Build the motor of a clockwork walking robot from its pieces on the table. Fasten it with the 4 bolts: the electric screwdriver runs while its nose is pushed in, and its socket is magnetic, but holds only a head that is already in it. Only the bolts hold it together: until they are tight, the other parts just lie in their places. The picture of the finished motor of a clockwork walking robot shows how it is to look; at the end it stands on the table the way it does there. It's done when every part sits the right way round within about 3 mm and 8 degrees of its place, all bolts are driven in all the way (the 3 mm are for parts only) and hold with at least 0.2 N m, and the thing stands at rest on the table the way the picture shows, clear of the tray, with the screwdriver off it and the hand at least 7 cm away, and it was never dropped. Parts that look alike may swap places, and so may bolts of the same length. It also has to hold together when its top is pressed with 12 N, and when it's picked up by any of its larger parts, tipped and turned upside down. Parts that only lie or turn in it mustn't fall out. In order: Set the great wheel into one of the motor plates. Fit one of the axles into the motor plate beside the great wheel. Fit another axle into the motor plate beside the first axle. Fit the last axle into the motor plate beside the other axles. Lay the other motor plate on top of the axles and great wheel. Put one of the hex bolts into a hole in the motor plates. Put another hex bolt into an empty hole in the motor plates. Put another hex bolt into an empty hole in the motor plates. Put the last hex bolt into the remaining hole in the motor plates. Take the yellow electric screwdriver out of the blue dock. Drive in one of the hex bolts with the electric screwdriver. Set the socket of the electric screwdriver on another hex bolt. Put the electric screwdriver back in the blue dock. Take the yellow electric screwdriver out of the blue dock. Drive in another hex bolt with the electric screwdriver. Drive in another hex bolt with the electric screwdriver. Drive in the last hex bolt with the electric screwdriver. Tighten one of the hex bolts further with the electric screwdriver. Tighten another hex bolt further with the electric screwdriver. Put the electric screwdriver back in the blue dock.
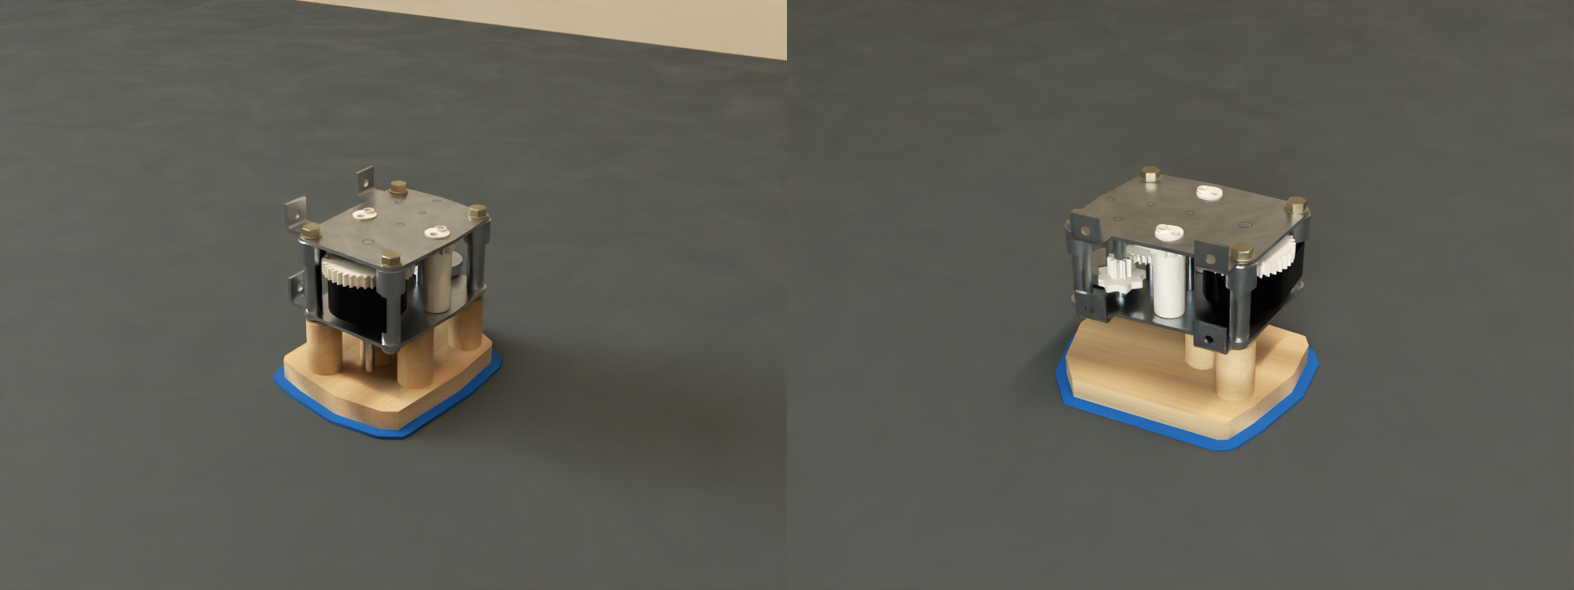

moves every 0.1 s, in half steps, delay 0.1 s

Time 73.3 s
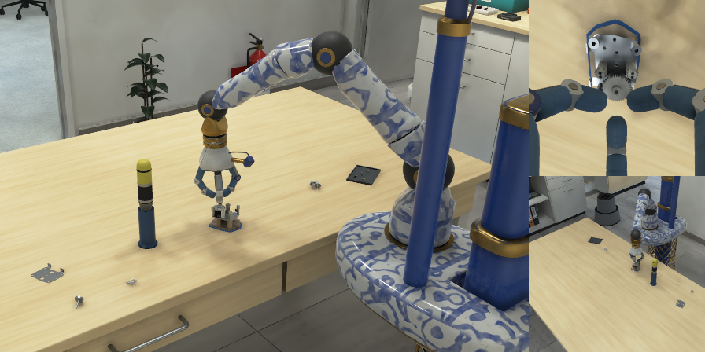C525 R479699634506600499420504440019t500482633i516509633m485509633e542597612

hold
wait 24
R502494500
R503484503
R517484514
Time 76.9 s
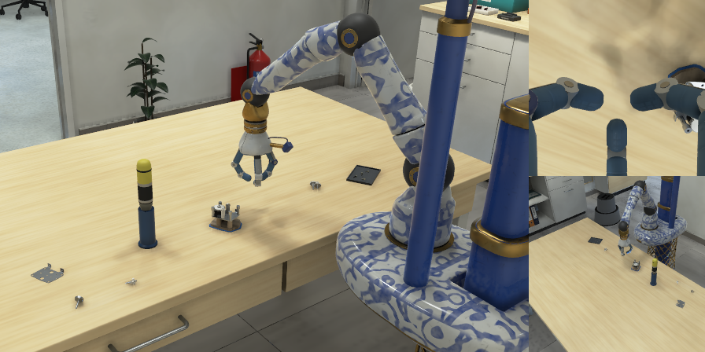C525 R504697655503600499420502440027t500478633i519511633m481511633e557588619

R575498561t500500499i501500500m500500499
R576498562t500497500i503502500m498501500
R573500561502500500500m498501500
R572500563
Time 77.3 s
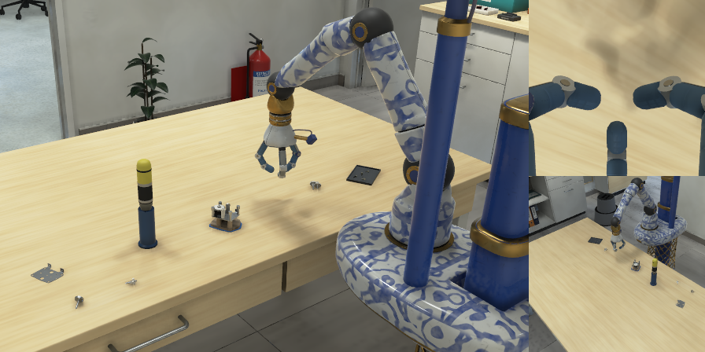C525 R521696669503600499420501440032t500476632i521512633m479512633e565585624

R574500563502500502500t500501500i500500499m499500500
R574500563t500498500i502501500m498501500
R575500561e522504521
R568508556500500500500t500497500
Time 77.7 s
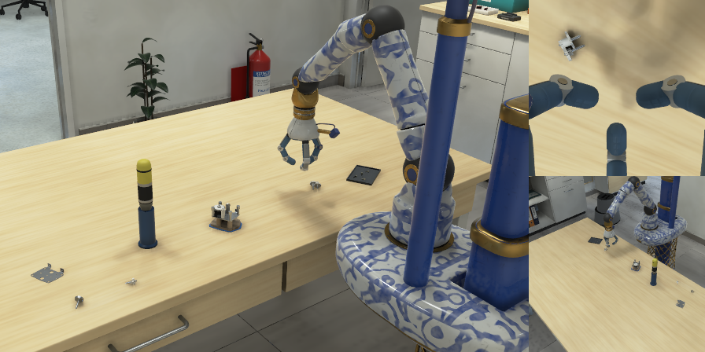C525 R537696682501600499420500440036t500474633i523513632m477513633e572585629

R554518545m499501500
R534524530
R514524511
R504518501502502500500
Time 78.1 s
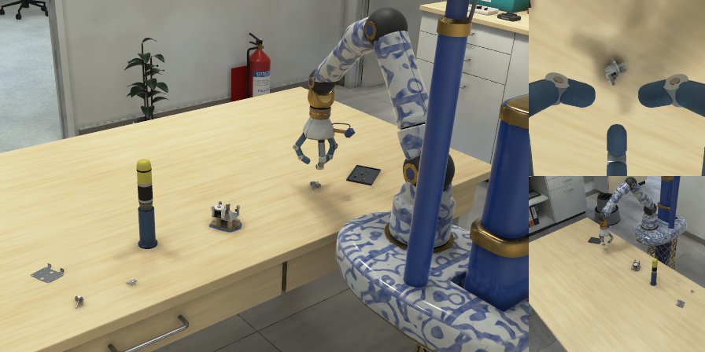C525 R546701691501600499420500440040t500472633i524514633m476514633e575587634

hold
hold
hold
hold
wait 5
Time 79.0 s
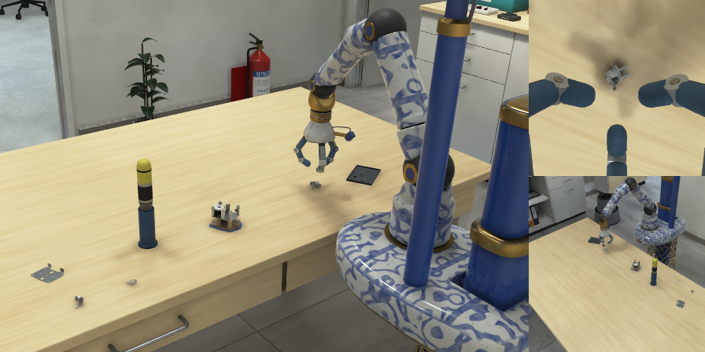C525 R547702690500600500420500440040t500472633i524514633m476514633e575588635

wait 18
R500500502500496500500
R499502504498488498500
R499506506499476494500
R498510508498462489500
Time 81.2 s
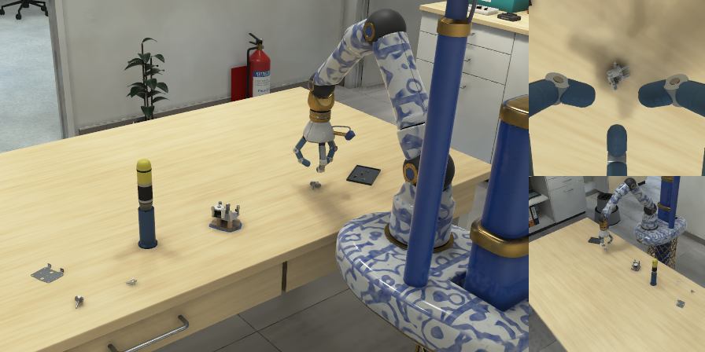C525 R547702691502600499424501435040t500472633i524514633m476514633e575588635

R499514512497450487500
R499516514493442486500
R497516514491438486500
R497516514491440486500
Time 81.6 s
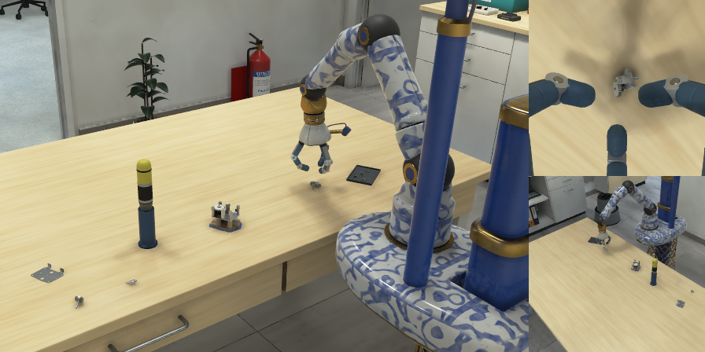C525 R547705694512599498454503411040t500472633i524514633m476514633e572592640

R497518512492452488500
R496522509493466492500
R495524505497480495500
R496522501
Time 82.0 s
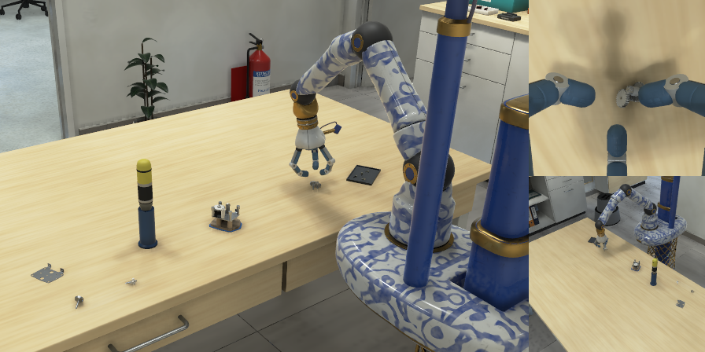C525 R546710696520598497485500401040t500472633i524514633m476514633e569598645

R498516502
hold
hold
hold
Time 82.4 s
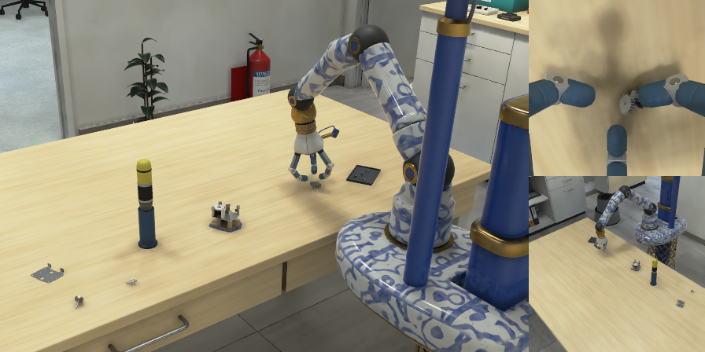C525 R545713696521598498487500401040t500472633i524514633m476514633e568600646

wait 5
R500500498
R500504498
R500508500
R502512500
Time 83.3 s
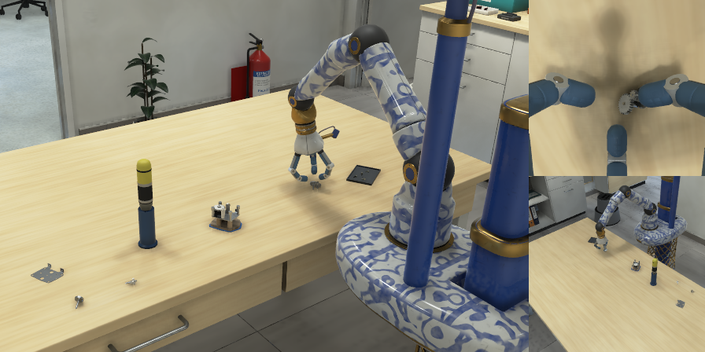C525 R545713696520598498486500401040t500472633i524514633m476514633e568600646

R504512499
R504512499
R502512498
R502512498
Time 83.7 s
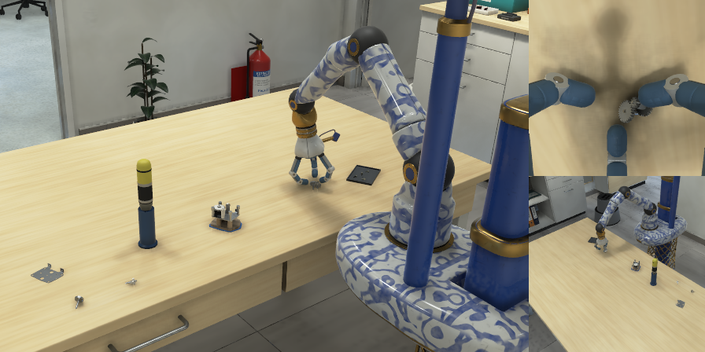C525 R546716696520598498486500401040t500472633i524514633m476514633e568601647

R502508500
R502504500
hold
hold
hold
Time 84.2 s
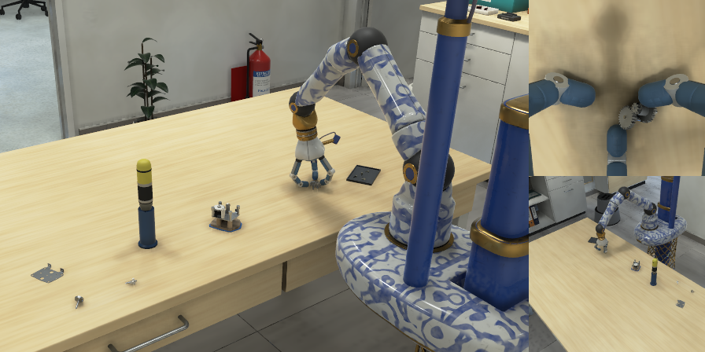C525 R546717696520598498486500401040t500472633i524514633m476514633e567602648

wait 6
Rt500503500i498499500m502499500
Rt500506500i495497500m504497500
Rm504497500
Rt500504500i495497500m505497500
Rt500503500i499500500m501500500
Rt500498500i498499499m502500499
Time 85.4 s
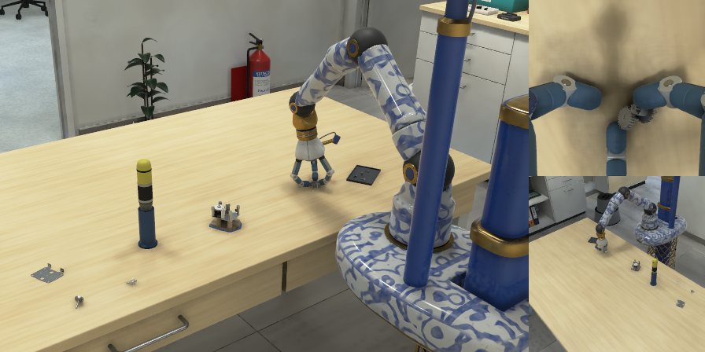C525 R546717696520598498486500401030t500478633i520511633m479511633e567602648

hold
hold
hold
hold
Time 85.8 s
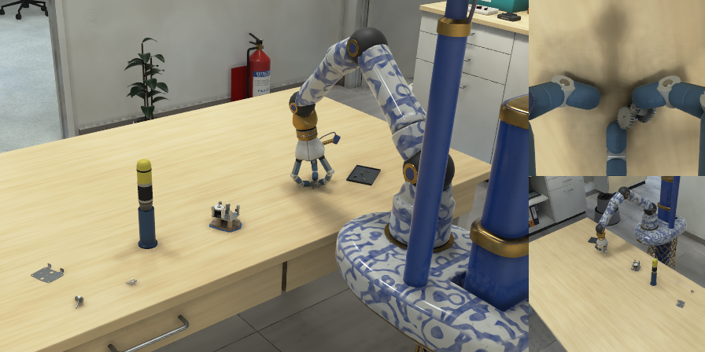C525 R546717696520598498486500401031t500476633i520511633m480511633e567602648

hold
Rt500500499
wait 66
R500496500
R500492500
R500490500503502497500
R500492498506506493500
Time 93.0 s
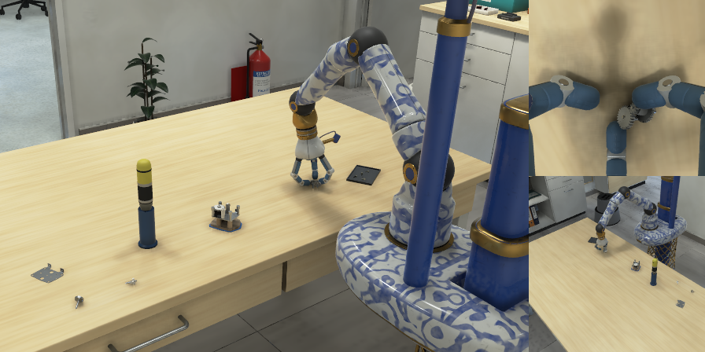C525 R546716696521598498486501401031t500476632i520511633m480511633e568601647

R498494498510510490500
R498494498513512488500
R499492496518514485500
R499492496520516484500e456498468
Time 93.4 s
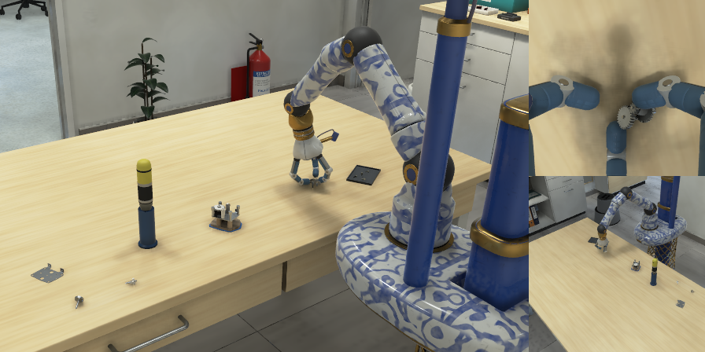C525 R546715696528596504479510403031t500476632i520511633m480511633e564601644

R499492496520518484500
R499492496522518482500
R501492496524518483500
R499494496524518483500
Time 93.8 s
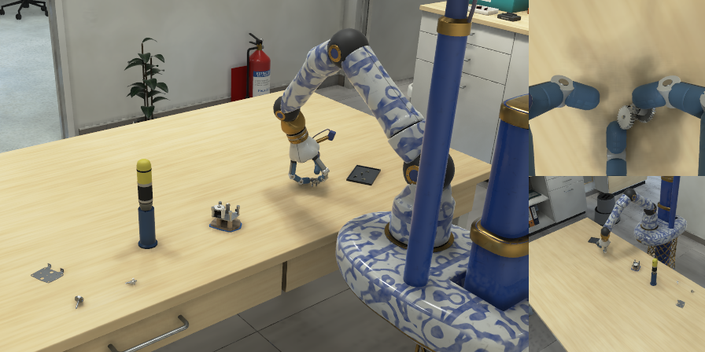C525 R547713695541590514469528409031t500476632i520511633m480511633e555601638

R501494496524516483500
R499494496526516483500
R499496496526516485500
R499498496528516486500
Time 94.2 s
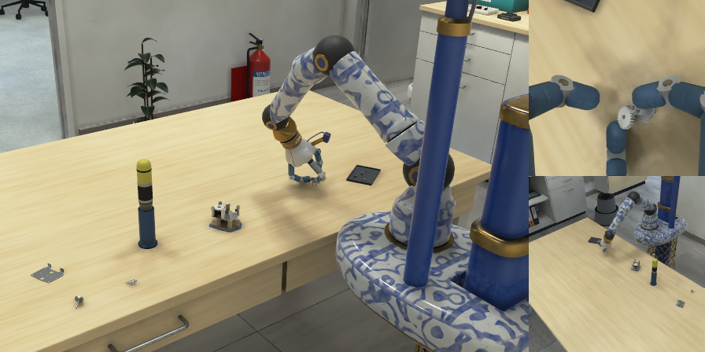C525 R547712694553581524462548421031t500476632i520511633m480511633e546603631

R501496496528514486500
R501496494527514488500
R501498496527512488500
R499498496527512488500
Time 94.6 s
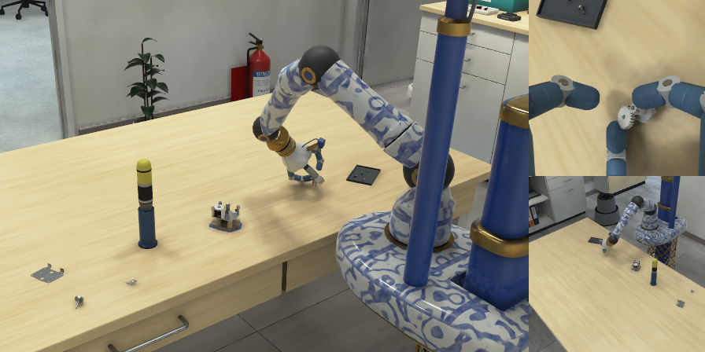C525 R547711694563570533460567437031t500476632i520511633m480511633e538608625

R499498496529512488500
R501500496529512488500
R501500496529510488500
R501500496529510488500
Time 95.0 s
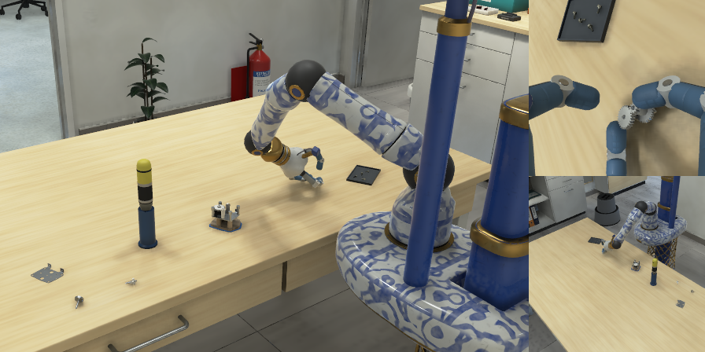C525 R547710693572556541461581457031t500476632i520511633m480511633e530615619

R500498498529508490500
R500498498524506491500
R501500496520504494500
R500500498517504496500
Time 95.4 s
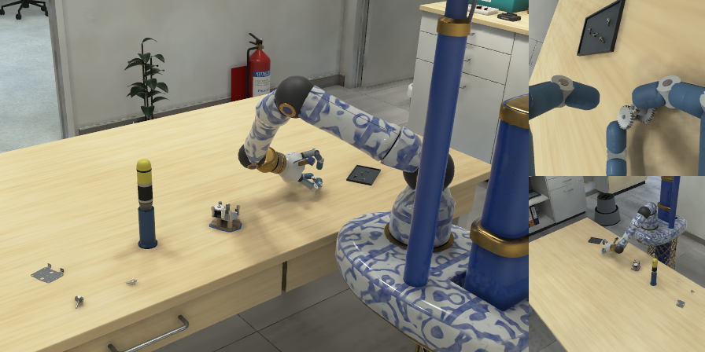C525 R548710693578542546465591476031t500476632i520511633m480511633e524623615

R500500498511502496500
R500500498507502497500
R502500498
hold
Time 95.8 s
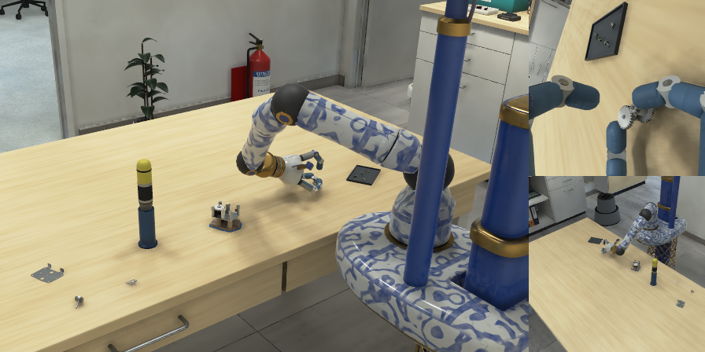C525 R548710692580537548467593484031t500476632i520511633m480511633e522627612

hold
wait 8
R500500500500500498500
hold
R498502500500500498500
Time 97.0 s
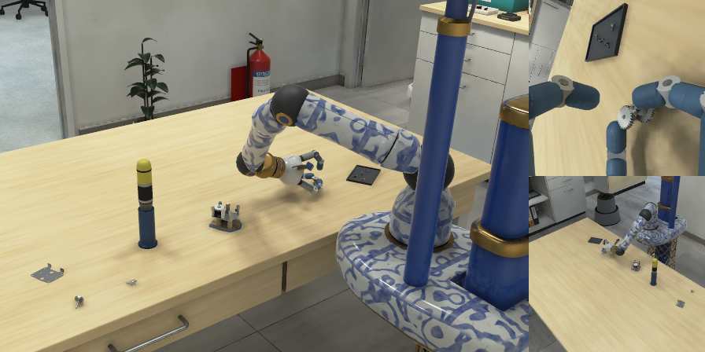C525 R548710692580536548468593484031t500476632i520511633m480511633e522628612

hold
R500504500500500498500
hold
hold
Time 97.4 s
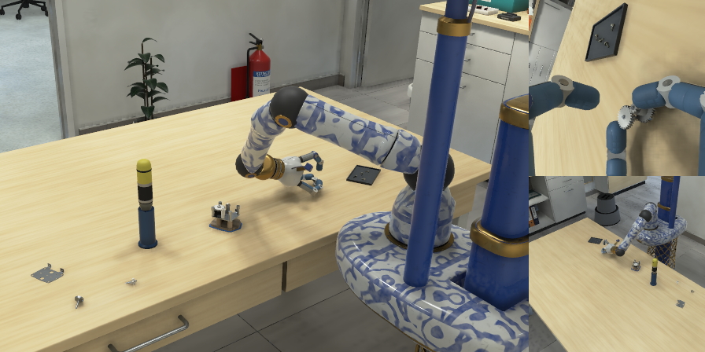C525 R548710692581535548469594484031t500476632i520511633m480511633e521629612

R500500500
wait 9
Ri500501499m500500499
Rt500500501i501501500m499501500
Rt500499501
Rt500498501i502502500m498502500
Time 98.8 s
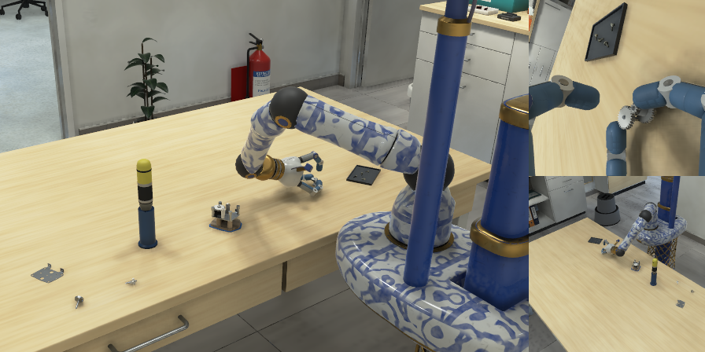C525 R548711692581535548469594484032t500476632i521511633m479512633e521629612

Rt500498500
hold
hold
hold
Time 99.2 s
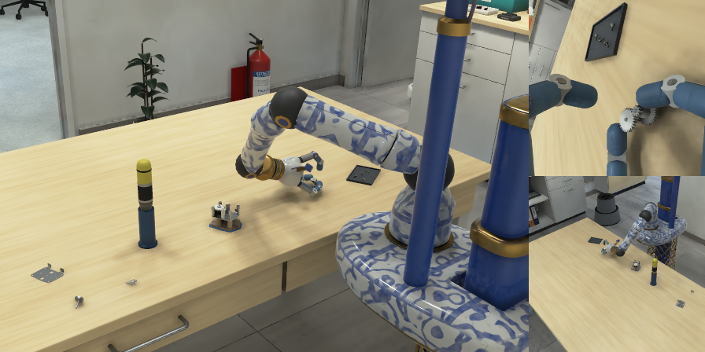C525 R548711692581535548469594484036t500474633i523513633m477513633e521629612

Ri501500500
Rt500498500i502501500m498501500
R500498500
R500496500e496504491
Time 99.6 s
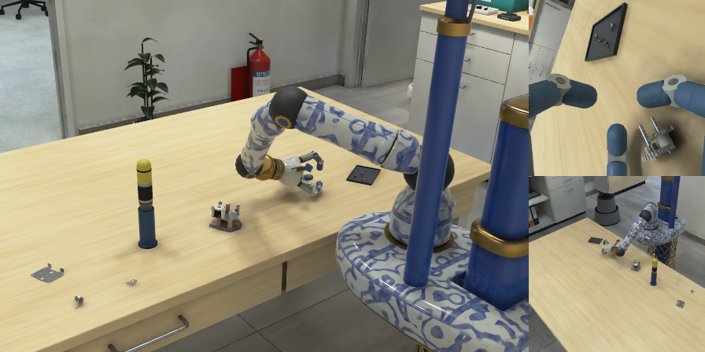C525 R548711692581535548469594484038t500473632i523513633m477514633e521629612

R500494500
R500490500
R500484500
R500478500
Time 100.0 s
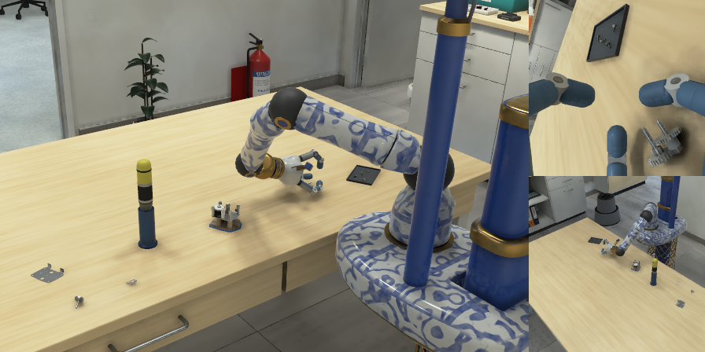C525 R548709692581535548469594484041t500472633i525514633m475514633e521629611

R500474500
R502480500500500498500
R500490500
hold
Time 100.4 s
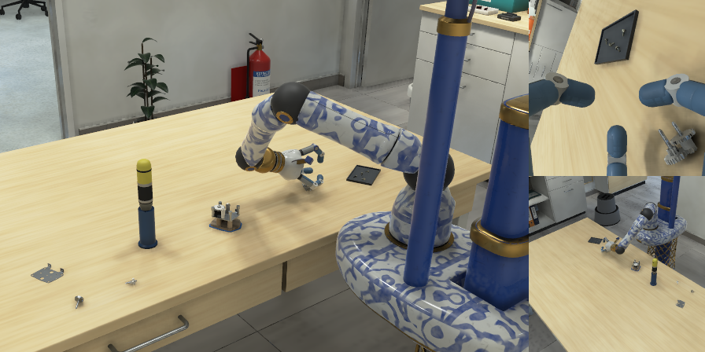C525 R548705692581535548469594484041t500472633i525514633m475514633e522626610

hold
hold
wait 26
R502496500
R502488500500500502500
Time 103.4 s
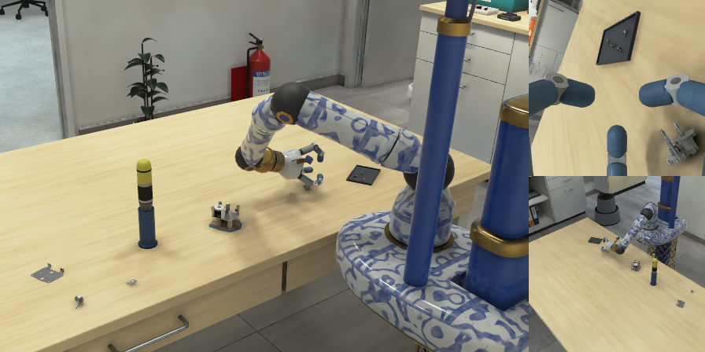C525 R548704692581534548469594484041t500472633i525514633m475514633e522626610

R500480500496500509500
R500478500487500524500
R502480500475500540500
R506482501468500550500
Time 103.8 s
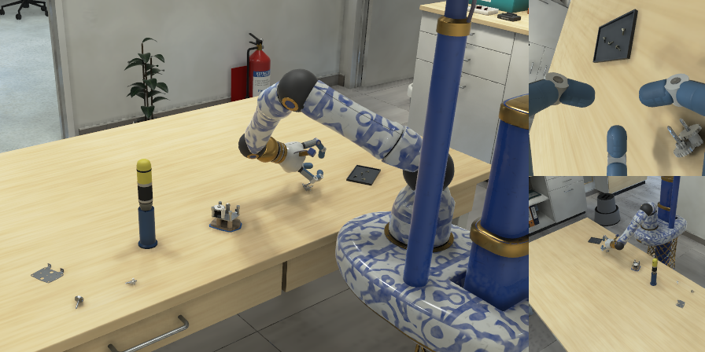C525 R548701692576547545458588478041t500472633i525514633m475514633e526618611

R506484501467500556500
R503486503465500558500
R503486503464500560500
R505486505464500560500
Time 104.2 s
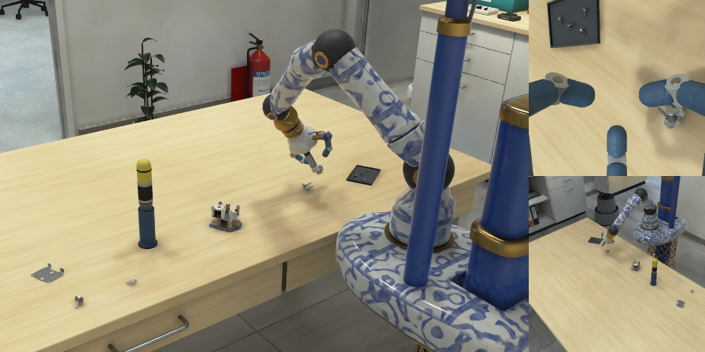C525 R548699692549582529428557460041t500472633i525514633m475514633e544597618

R507488506465500558500
R505490505466500552500
R503492503472500545500
R502496502481500533500
